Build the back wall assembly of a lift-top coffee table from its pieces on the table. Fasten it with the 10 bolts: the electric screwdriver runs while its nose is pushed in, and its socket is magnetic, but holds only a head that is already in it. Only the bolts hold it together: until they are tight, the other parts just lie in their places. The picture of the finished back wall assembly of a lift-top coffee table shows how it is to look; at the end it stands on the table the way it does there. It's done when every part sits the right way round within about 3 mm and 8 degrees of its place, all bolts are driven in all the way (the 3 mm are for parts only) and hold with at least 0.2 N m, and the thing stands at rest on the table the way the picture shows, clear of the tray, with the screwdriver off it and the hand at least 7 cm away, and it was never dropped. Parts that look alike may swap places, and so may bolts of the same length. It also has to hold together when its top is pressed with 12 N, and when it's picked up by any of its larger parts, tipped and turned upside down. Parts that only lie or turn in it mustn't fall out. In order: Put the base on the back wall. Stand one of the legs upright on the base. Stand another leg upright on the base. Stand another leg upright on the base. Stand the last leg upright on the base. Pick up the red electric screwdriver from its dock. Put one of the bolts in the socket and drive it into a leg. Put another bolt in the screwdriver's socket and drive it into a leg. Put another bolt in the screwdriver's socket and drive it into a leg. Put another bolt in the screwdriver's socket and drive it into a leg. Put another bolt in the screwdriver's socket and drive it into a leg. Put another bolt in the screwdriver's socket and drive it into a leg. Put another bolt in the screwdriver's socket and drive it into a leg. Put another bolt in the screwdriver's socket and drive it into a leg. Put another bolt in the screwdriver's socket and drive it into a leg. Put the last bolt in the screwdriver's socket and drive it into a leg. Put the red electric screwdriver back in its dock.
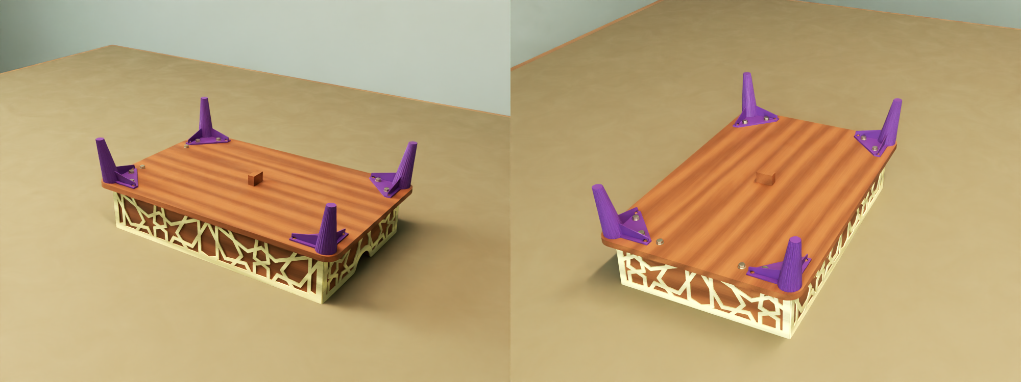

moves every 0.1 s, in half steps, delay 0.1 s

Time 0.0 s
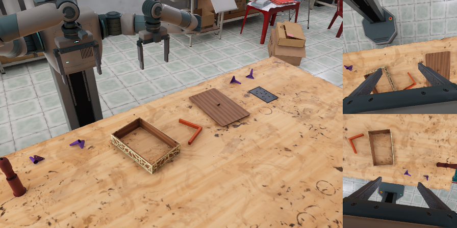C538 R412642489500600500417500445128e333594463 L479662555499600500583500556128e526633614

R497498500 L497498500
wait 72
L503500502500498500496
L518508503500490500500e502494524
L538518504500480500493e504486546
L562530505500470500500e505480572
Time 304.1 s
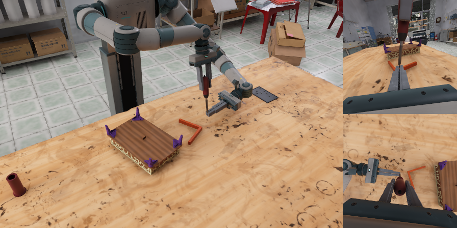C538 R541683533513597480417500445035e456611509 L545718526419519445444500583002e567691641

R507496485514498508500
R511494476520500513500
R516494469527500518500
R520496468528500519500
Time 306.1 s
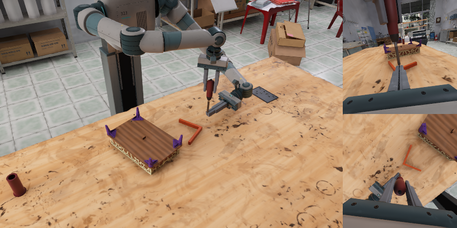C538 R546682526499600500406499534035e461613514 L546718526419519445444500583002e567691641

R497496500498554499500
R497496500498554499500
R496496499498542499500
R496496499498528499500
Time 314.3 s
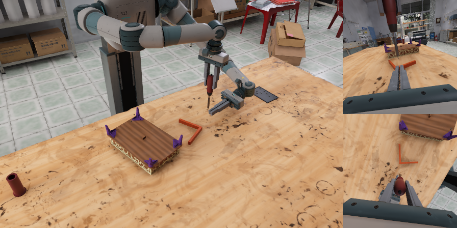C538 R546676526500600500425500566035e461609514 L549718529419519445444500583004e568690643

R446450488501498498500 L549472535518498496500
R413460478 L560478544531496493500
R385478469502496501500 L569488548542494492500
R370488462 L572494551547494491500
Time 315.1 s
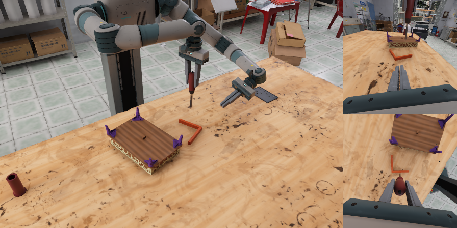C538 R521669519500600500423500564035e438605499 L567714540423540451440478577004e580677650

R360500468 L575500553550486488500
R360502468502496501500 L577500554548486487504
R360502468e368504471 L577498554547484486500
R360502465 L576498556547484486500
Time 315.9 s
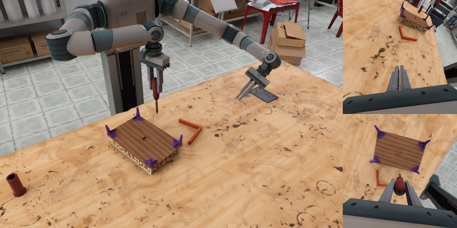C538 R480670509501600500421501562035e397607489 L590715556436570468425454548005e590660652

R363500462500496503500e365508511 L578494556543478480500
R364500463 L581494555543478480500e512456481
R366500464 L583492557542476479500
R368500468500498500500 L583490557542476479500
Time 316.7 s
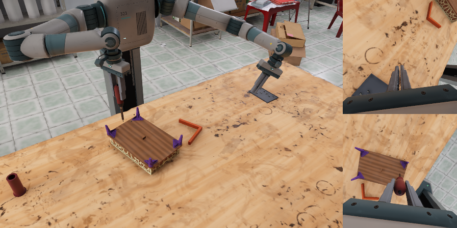C538 R441673498501600500419500559035e356611495 L615713573457590490410458508006e594647649

R481542498 L580492557535472474500
L578494556535472474500
L581494555535472471500
L578500556533472470500
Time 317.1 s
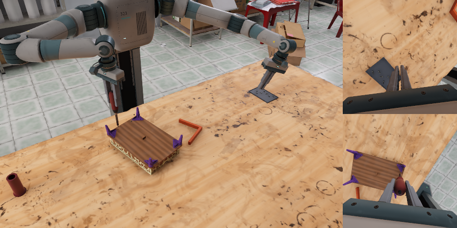C538 R437680497500600500419500559035e351614496 L627713581470595502405470487006e595643647

L572514551530472470500
L563532543528474471500
R499498502 L544544531525478474500
L526546522520482478500
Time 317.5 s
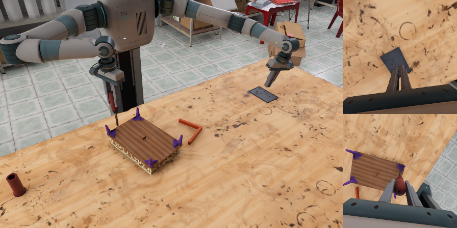C538 R436680497500600500419500559035e351615496 L639715589482597514406487470006e595641643

L510532513514488485500
L502518507
hold
L499500502
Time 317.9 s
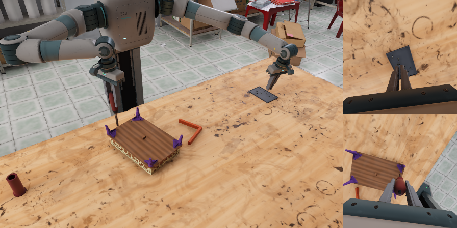C538 R436680497500600500419500559035e351615496 L642721591490597522408499462006e594643641

hold
hold
hold
hold
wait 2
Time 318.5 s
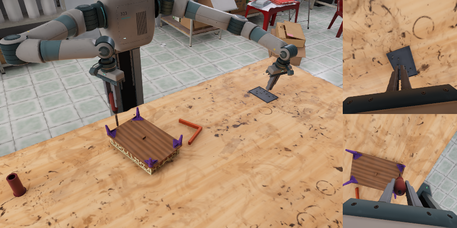C538 R436680497500600500419500559035e351615496 L642721591490597523408499461006e593643640

hold
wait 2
R498502503
R496506502
R496510502
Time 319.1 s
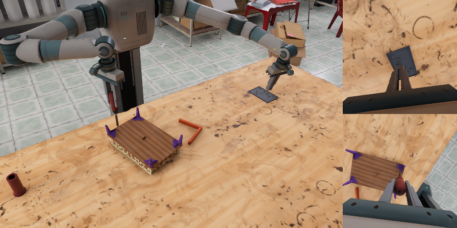C538 R436680497500600500419500559035e351615496 L642721591490597523408499461006e593643640

R496510502
R498508503
R498508503
R498506503
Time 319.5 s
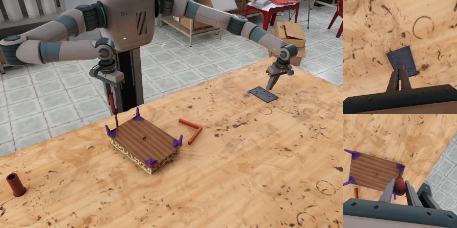C538 R436682497500600500419500559035e351616496 L642721591490597523408499461006e593643640

R498506503
R498506503
R498506503
R499506502
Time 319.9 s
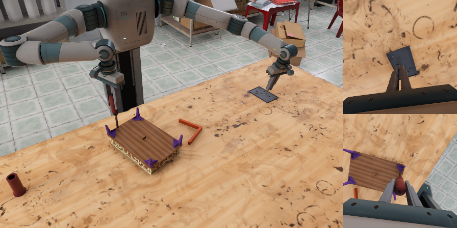C538 R436683497500600500419500559035e351616496 L642721591490597523408499461006e593643640

R499504502
R498504503
R499496502
hold
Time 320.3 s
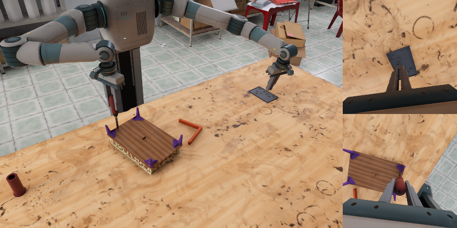C538 R436685497500600500419500559035e351617496 L642721591490597523408499461006e593643640

hold
hold
hold
hold
hold
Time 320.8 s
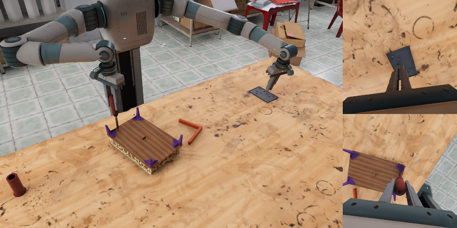C538 R436684497500600500419500559035e351617496 L642721591490597523408499461006e593643640

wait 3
R498498503
hold
R496500502
R497502500
hold
R497504500
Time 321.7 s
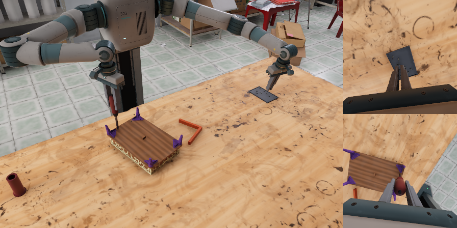C538 R436685497500600500419500559035e350617496 L642721591490597523408499461006e593643640

R497506500
hold
R497506500
R497506500
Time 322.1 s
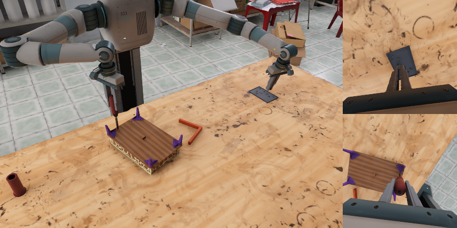C538 R436685497500600500419500559035e350617496 L642721591490597523408499461006e593643640

hold
hold
R499506502
hold
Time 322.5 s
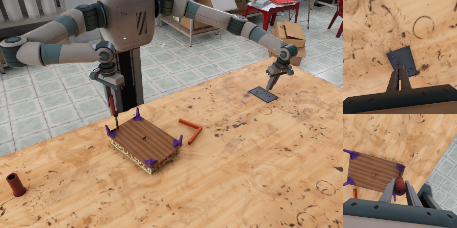C538 R436685497500600500419500559035e351617496 L642721591490597523408499461006e593643640

hold
hold
hold
hold
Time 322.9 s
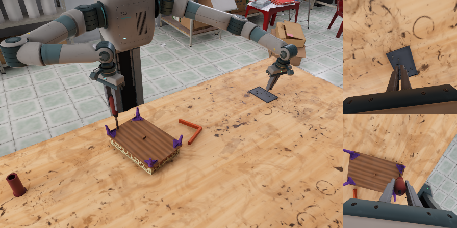C538 R436685497500600500419500559035e351617496 L642721591490597523408499461006e593643640

hold
hold
hold
hold
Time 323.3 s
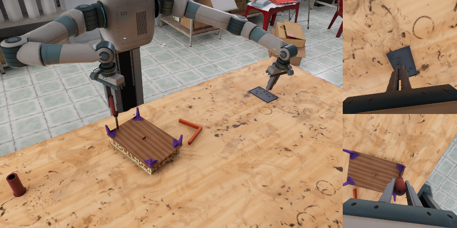C538 R436685497500600500419500559035e351617496 L642721591490597523408499461006e593643640

R498506503
hold
hold
hold
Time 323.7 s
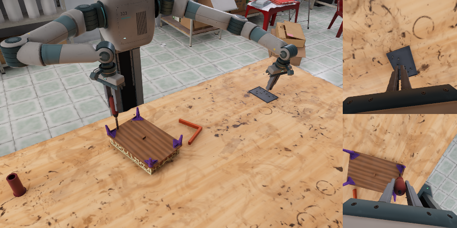C538 R436685497500600500419500559035e351617496 L642721591490597523408499461006e593643640

hold
hold
hold
Re504514498
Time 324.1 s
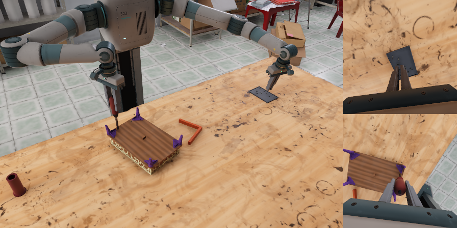C538 R436686497500600500419500559035e351617496 L642721591490597523408499461006e593643640

hold
R496506502
hold
hold
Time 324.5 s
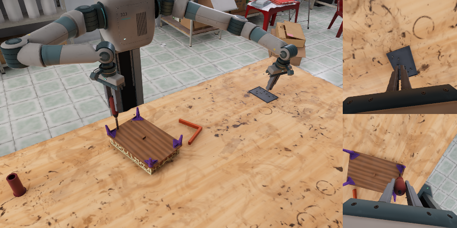C538 R436686497500600500419500559035e351619496 L642721591490597523408499461006e594643640

hold
hold
R499506502
hold
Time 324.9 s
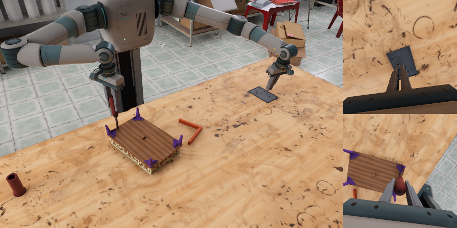C538 R436686497500600500419500559035e350619497 L642721591490597523408499461006e594643640

hold
hold
L497506500
R498506503 L500516500500502500500
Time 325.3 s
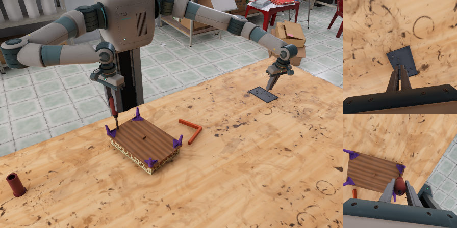C538 R436686497500600500419500559035e351619496 L642721591490597523408499461006e594643640

L500528500500504500500
L501534498500506500500
L501536498498506499500
L501536498498506499500
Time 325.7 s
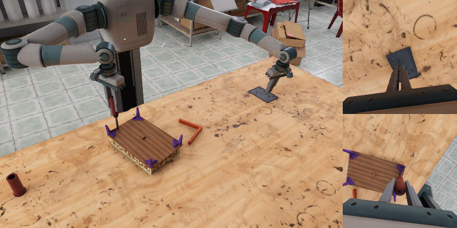C538 R436686497500600500419500559035e351619496 L643725591490597523407499463006e593645639

L500530500
R498506503
hold
L499500502501502498500
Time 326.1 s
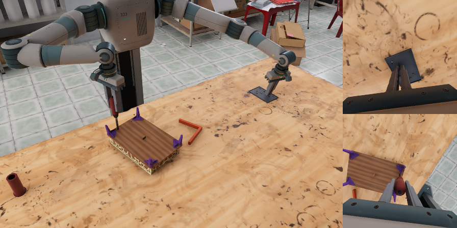C538 R436686497500600500419500559035e351619496 L643730590491597522406499465006e592647637

hold
hold
R497506500
R496506502502500501500
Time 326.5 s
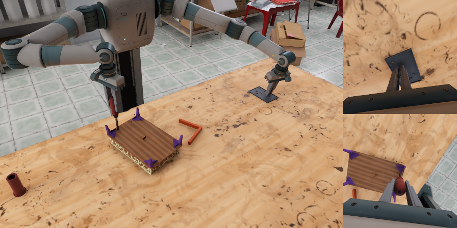C538 R436686497500600500419500559035e351619496 L643730591492597523406500466006e592647637

L497500500
R498506503 L497502500
L497504500
L499506502
